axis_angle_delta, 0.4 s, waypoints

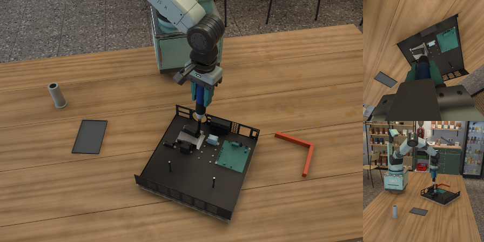R 413 -20 222, 0 -2 -100, 71 70 -1, 32. Camera 1050 -164 892, -64 8 -76, 15 99 -2

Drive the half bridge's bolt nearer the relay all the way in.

position: 0.1 -0.4 -0.1; rotation: 0.97 -0.25 -0.04 0.9; gripper: 2.2
